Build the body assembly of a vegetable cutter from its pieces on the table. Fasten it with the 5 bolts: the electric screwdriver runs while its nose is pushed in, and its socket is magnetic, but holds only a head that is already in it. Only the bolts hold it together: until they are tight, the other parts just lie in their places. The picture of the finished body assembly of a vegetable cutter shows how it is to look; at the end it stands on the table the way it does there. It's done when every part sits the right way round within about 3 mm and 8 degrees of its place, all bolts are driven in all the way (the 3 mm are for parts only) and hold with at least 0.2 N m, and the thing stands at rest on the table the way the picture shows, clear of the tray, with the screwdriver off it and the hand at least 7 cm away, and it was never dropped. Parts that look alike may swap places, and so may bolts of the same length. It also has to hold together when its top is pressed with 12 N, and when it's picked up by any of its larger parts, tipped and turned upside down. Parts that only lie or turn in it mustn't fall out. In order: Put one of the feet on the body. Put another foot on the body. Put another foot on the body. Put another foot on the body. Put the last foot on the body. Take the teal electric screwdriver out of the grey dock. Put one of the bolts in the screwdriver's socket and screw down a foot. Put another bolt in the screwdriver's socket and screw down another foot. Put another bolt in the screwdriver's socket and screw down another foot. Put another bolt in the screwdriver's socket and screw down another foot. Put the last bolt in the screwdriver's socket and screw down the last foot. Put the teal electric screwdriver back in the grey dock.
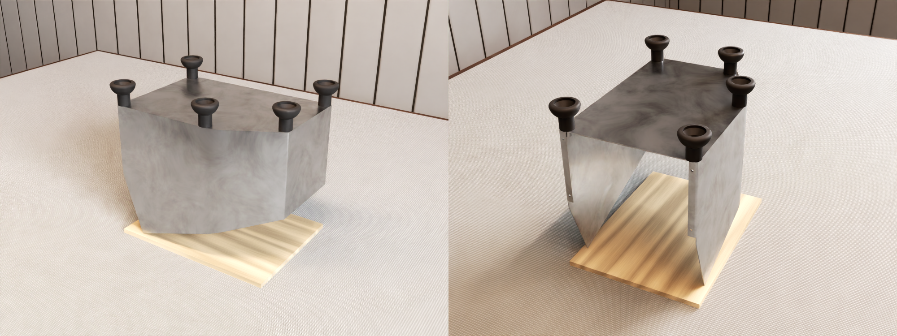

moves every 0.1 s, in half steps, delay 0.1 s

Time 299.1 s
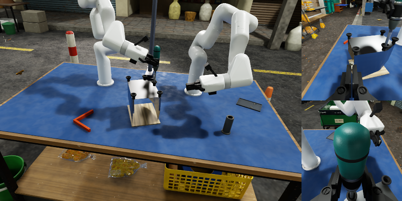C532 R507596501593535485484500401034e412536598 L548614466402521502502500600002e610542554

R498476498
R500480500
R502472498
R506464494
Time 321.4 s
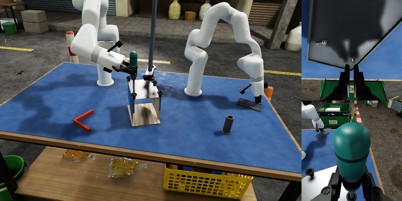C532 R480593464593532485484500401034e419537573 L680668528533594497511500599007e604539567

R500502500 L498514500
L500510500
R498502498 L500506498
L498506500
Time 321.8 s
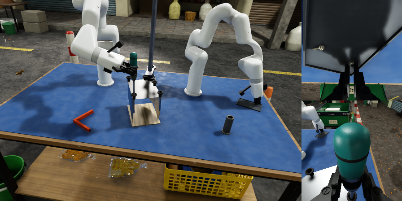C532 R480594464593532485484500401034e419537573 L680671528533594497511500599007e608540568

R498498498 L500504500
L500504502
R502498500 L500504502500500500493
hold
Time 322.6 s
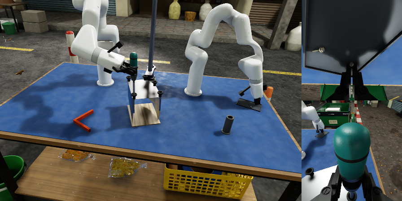C532 R480594464593532485484500401034e419537573 L680671528533594496511500599002e609541569

R496500494
R502500496
R506500498
R508498503
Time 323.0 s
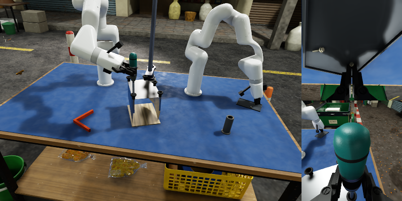C532 R480594464593532485484500401034e419537573 L680671528533594496511500599002e609541569

R504498506
R498498504
R496500500
R496500498
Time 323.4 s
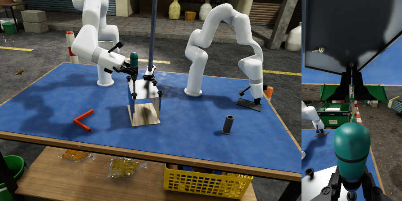C532 R481594464593532485484500401034e419537573 L680671528533594496511500599002e609541569

hold
hold
hold
R500498500
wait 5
R500500500 L500498502502500504500
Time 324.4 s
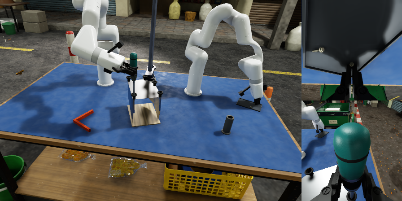C532 R480594464593532485484500401034e419537573 L680671528533594496511500599002e609541569

R500502500 L500492500501500510500e486494495
R498504500 L496490498502500520500
R498504500 L492494495504500530500
R498502500 L490500493503500534500
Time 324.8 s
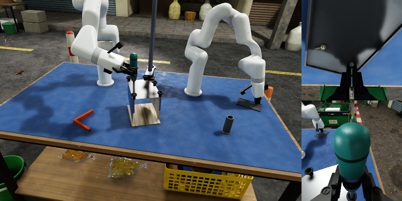C532 R480595464593532485484500401034e419537573 L680670528525597498511499599002e607540569

R500502500 L493504491502500530500
R500500502 L494508494502500522500
R498500502 L498510498501500512500
L500510498502500504500
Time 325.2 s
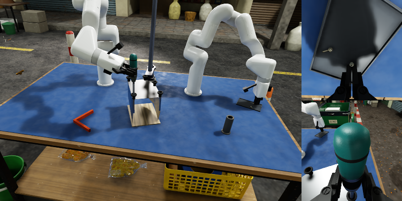C532 R480595464593532485484500401034e419537573 L678671526503600500511500599002e612543573

R496500498 L500508500
R498500496 L500510500500500500500
R502500496 L500510500
R504500500 L500510502
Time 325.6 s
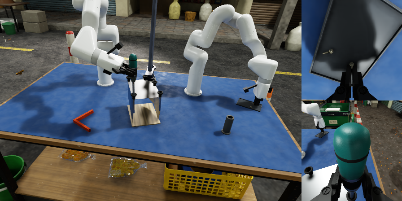C532 R480595464594532485484500401034e419537572 L678672526501600500512499599002e614544574

R506500504
R502502504
R498502502
hold
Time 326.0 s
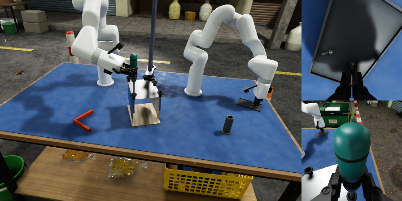C532 R480595464593532485484500401034e419537573 L678672526501600500512500599002e615544574

R498502500
R500504498
R500508498
R500512500
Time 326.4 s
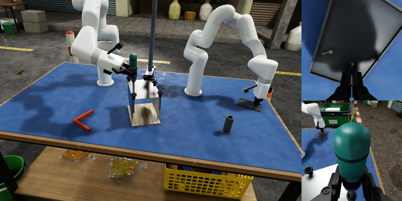C532 R480596464594532485484500401034e419537572 L678672526501600500512500599002e615544574

R502512500
R502512500
hold
hold
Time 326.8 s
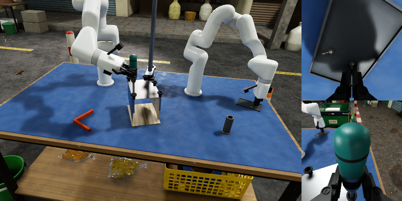C532 R480596464594532485484500401034e419537572 L678672526501600500512500599002e615544574

hold
hold
hold
hold
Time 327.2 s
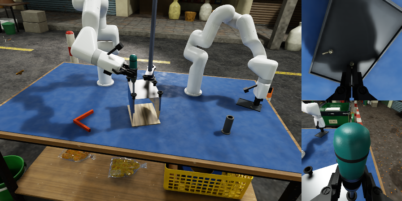C532 R480596464594532485484500401034e419537572 L678672526501600500512500599002e615544574

hold
hold
hold
hold
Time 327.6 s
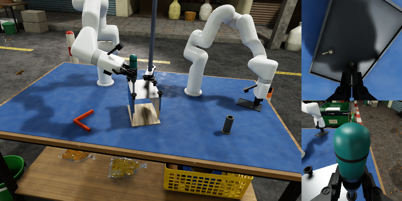C532 R480596464594532485484500401034e419537572 L678672526501600500512500599002e615544574

hold
hold
hold
hold
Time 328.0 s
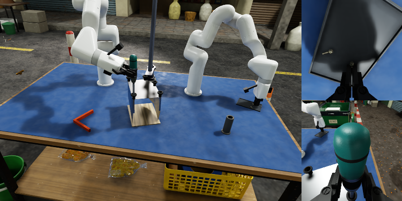C532 R480596464594532485484500401034e419537572 L678672526501600500512500599002e615544574

hold
hold
hold
hold
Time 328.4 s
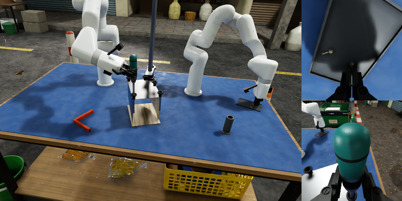C532 R480597464594532485484500401034e419537572 L678672526501600500512500599002e615544574

hold
hold
hold
hold
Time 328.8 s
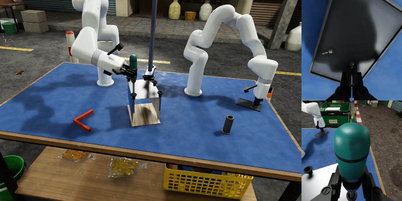C532 R480597464594532485484500401034e419537572 L678672526501600500512500599002e615544574

hold
hold
L498502502
R500508500 L498486500
